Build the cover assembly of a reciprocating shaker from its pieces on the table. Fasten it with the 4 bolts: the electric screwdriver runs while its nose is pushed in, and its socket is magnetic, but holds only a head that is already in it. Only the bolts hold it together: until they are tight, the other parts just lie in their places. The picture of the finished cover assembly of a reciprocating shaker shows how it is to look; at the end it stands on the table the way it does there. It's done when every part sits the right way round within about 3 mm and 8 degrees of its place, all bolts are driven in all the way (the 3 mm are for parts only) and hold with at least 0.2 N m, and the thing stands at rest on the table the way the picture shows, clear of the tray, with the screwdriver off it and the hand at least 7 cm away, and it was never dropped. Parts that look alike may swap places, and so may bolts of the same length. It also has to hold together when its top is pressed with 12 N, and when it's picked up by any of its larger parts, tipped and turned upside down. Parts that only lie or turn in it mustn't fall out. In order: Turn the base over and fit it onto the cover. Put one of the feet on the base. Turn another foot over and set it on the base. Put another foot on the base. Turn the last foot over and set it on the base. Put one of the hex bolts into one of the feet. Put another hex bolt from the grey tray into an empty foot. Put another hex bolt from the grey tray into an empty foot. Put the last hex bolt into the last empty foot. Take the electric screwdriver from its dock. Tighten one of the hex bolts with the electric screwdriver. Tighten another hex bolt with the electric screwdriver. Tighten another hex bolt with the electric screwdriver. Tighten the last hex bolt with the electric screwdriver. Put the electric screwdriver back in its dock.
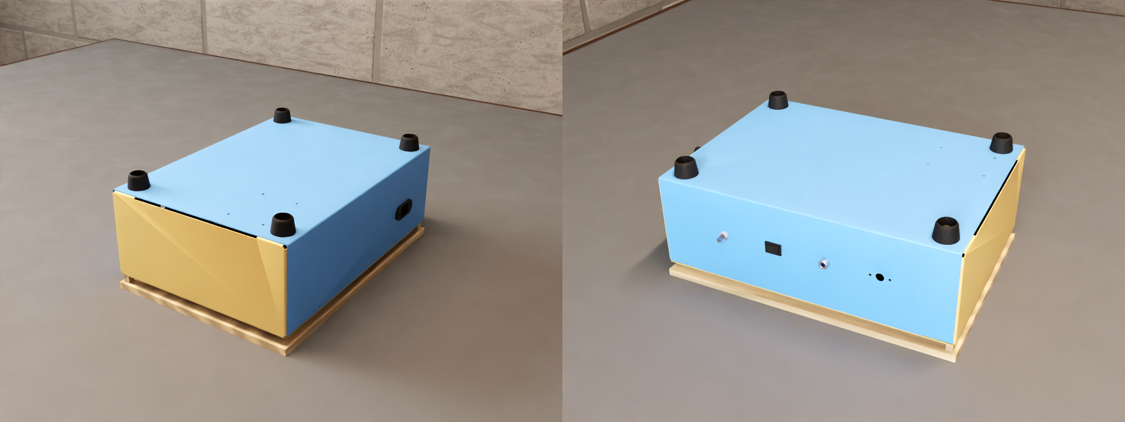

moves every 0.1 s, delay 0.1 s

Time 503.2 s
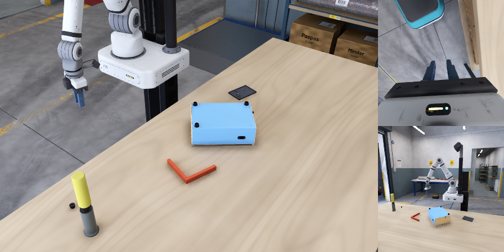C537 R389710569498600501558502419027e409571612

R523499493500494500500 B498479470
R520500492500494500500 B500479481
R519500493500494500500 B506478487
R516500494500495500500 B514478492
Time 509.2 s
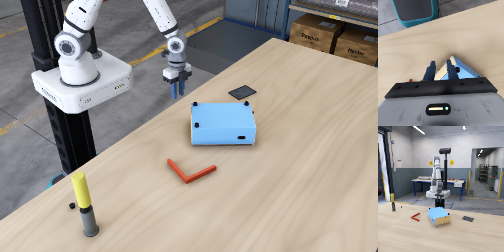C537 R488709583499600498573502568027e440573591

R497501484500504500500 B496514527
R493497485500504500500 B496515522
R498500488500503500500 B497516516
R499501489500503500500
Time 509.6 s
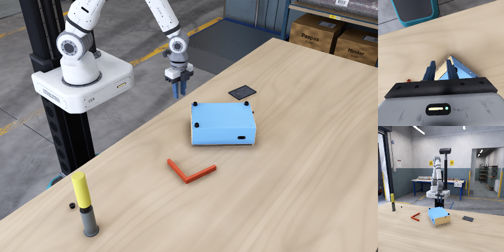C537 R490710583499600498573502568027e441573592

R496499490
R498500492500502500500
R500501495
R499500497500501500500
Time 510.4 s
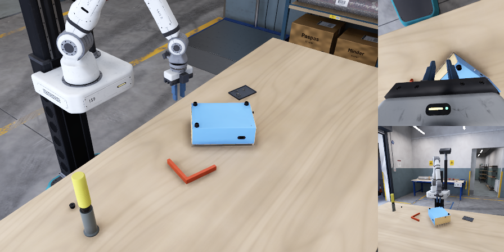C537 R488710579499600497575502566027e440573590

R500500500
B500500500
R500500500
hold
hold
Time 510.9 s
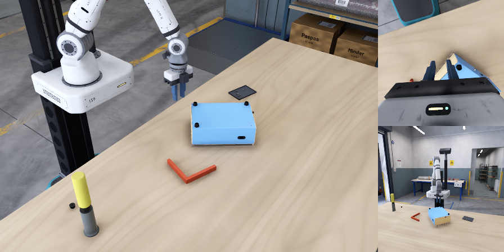C537 R488710579499600497575502566027e440573590

hold
hold
hold
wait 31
R499499500500500500505
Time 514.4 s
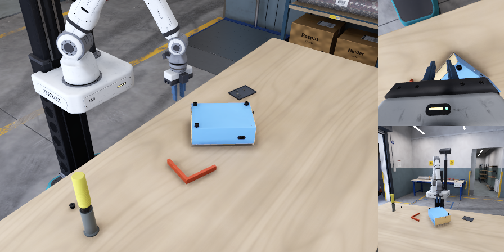C537 R488710579499600497575502566027e440573590

R497497496500499501500
R494494492501497503500
R488491482501495505497
R481490473501493507500
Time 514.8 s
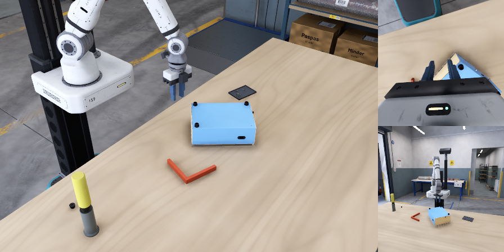C537 R487709577497600498573504568032e439572589

R473492465502490509500
R469495460503489510500
R467498457503488511500
R466501456503488511500
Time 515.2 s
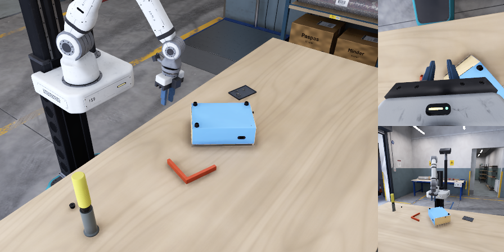C537 R476706562484599500562510578029e435571583

R467503456502488512500
R467504456502488512500
R468505457502488511500
R467505457502488511500
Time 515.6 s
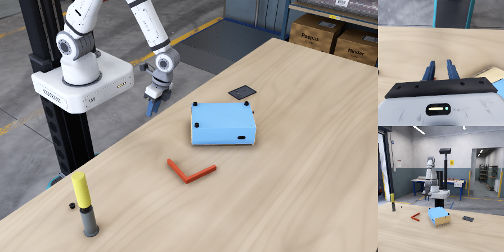C537 R462707545469595500546515587029e435574573

R467505456502488512500
R467505455502488512500
R467507455502488511500
R466508456502488511500
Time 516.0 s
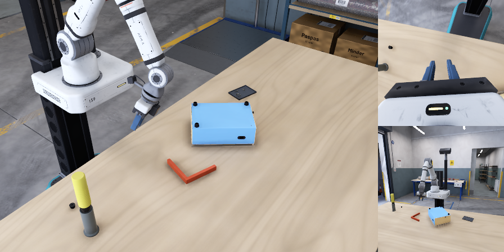C537 R450709529456590498531517594029e435578562

R466509456502488512500
R467510455502488512500
R468511454503488511500
R469511454503487511500
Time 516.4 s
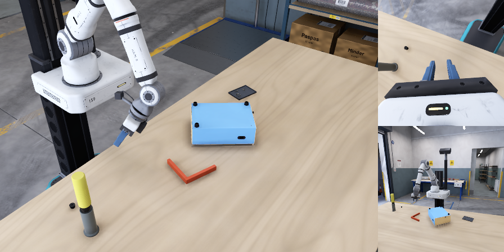C537 R436712511443582494512516598029e435585550

R469512453502487511500
R470513453502487512500
R469514454502488511500
R469515456502488511500
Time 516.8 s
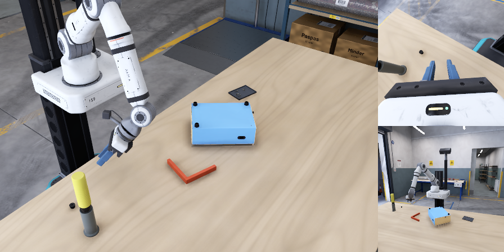C537 R422717490432572486491511599029e434594538

R468517459502487511500
R469520460502487511500
R472523464502488511500
R477526469501490509500
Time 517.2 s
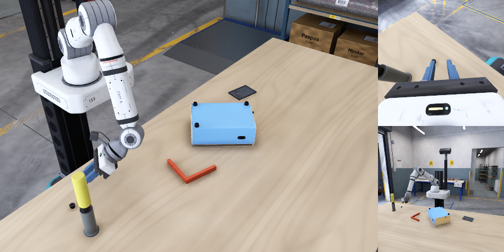C537 R410723475425563477475505597029e431605526

R484526477501492507500
R489523484501494505500
R494517492
R498510497
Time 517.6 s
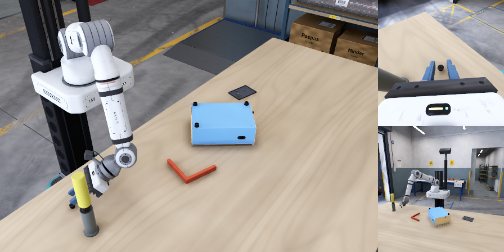C537 R402734464422555470464499593029e430618518

R501504500
hold
hold
R500500500
hold
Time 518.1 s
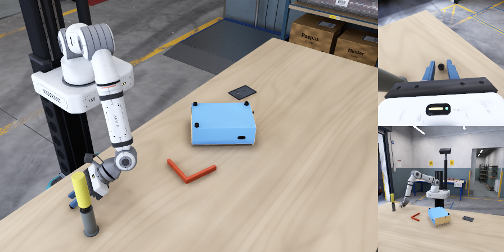C537 R402736464422555470464500593029e430620517

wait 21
R500501500
R500503500
R499505500
R499508500
R499509500
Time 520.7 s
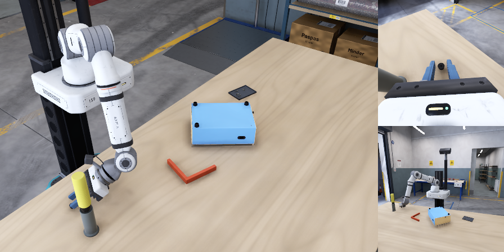C537 R402738464422555470464500593029e430621517

R499508500
R499505500
hold
hold
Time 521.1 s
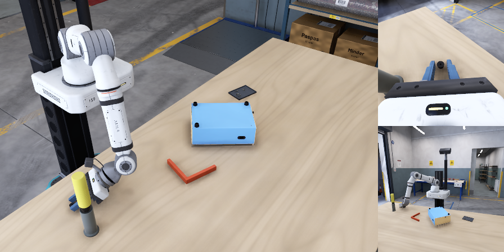C537 R402741464422555470464500593029e430624516

R500500500500499500483
hold
R500500500500500500500
hold
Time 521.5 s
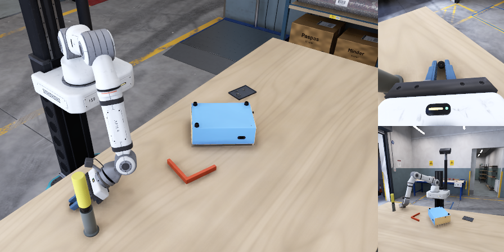C537 R402741464422555469463500593018e430624516

hold
hold
R500500500500500500490
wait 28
R500499500500500499500
R500499500501500497500
R500498500502500493500
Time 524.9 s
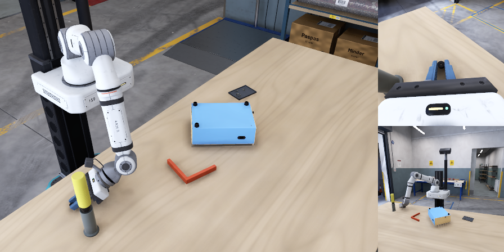C537 R402741464422555469463500593018e430624516

R500496501504500489500
R500495501506500486500
R500496500507500484500
R500499499507500483500
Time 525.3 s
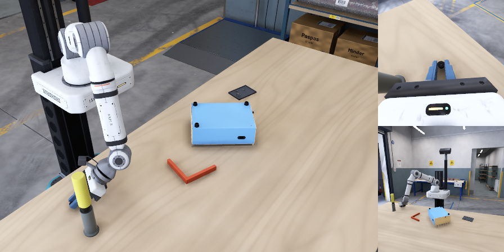C537 R402739464430566472463500593018e426617517

R499500499507501483500
R499500500507501483500
R500500500507500483500
R500500499506500482500
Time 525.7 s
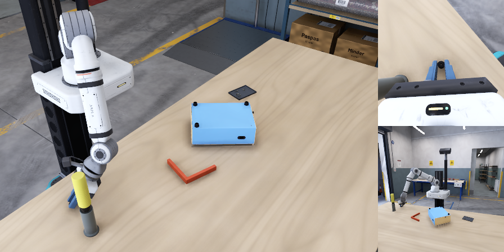C537 R402739464446581479464499593018e417609517

R500501499506500483500
R500501499506500484500
R500501499506500485500
R500500499506500485500
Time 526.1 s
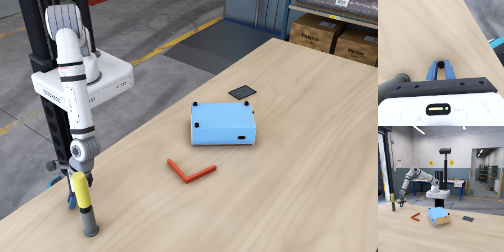C537 R402740464467593487463500593018e408605517

R500500500505500486500
R500500500505500487500
R500500500505500487500
R500500499506500486500
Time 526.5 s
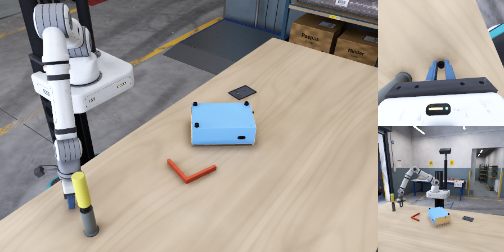C537 R402740463486599495464500593018e401604516

R499500500506500485500
R499500500506500484500
R499501501506500483500
R500503501506500483500
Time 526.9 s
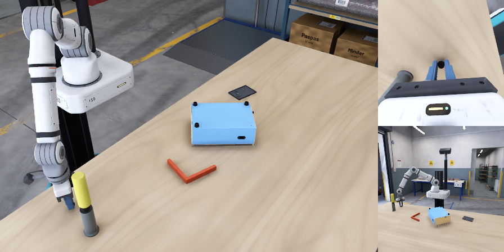C537 R402740463506600503464499593018e393606514

R500503500506500483500
R500504500506500485500
R500502500504500489500
R501502500502500493500
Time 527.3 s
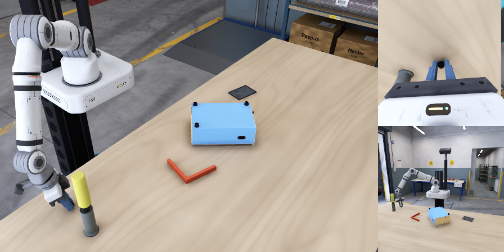C537 R402741463532594513464500593018e385611511

R501500500
R500500500500500499514
R500500500500500500509
hold
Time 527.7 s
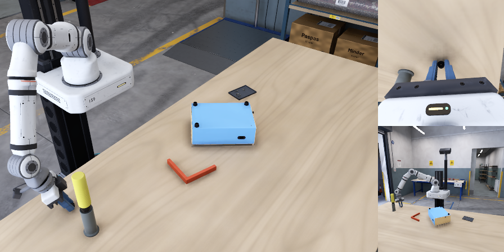C537 R402742463538591514464501593019e383613510

hold
hold
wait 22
R500499501499500502500
R500499501498499504500
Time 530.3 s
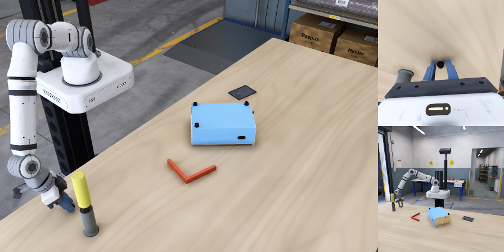C537 R402742463538591514464500593027e383613510

R502500501497499509500
R502500501496499513500
R503500501494499516500
R503501501493499516500
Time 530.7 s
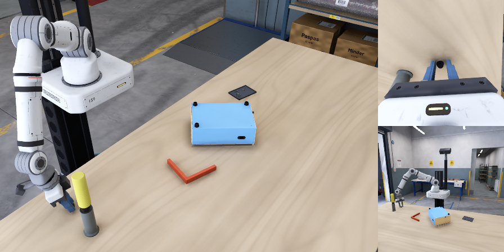C537 R402742464527596511462500593027e387610512

R503501500493499516500
R502501500494500516500
R502500500494500515500
R502499500494499514500
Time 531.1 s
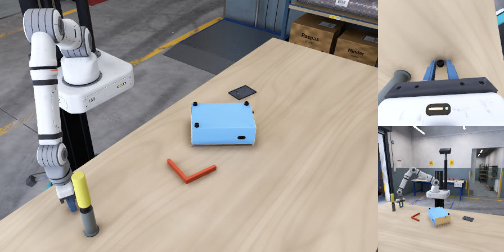C537 R403742464504600502462500592027e396606514

R502499500495499513500
R502499500495499512500
R502500500496500510500
R501500500496500507500
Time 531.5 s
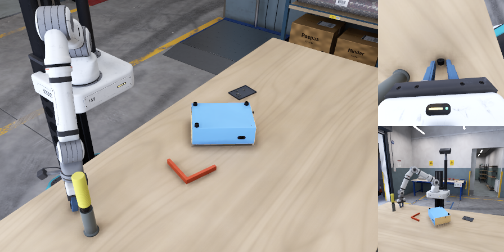C537 R404742464488599495461500592027e403605516

R500501500498500504500
R500500500499500502500
R500500500
hold
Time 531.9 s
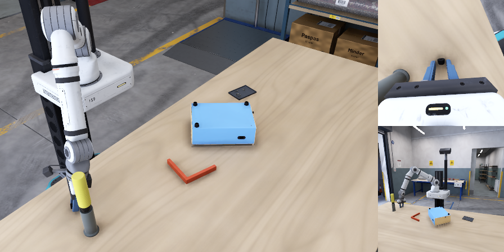C537 R404742464479597491460500592027e406606516

R500500500500500500485
hold
hold
hold
hold
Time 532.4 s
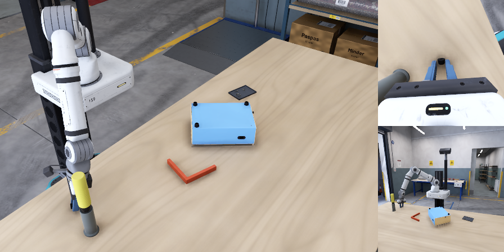C537 R405742464479597491460500592018e406606516

hold
R500500500500500500493
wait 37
R500498501
R500495502
R503491503501500499500
R509485505502499498500
